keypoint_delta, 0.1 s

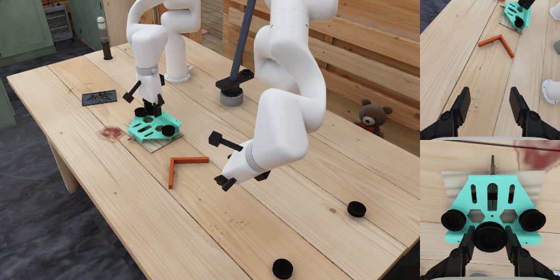R -213 709 1095, 2 100 -2, -69 3 72, 49. L 49 626 672, -42 75 52, 49 -29 82, 66. Camera 810, 0 62 79, 100 0 0

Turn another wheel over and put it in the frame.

R500519503483502519509498492 L519505471513527480531524469
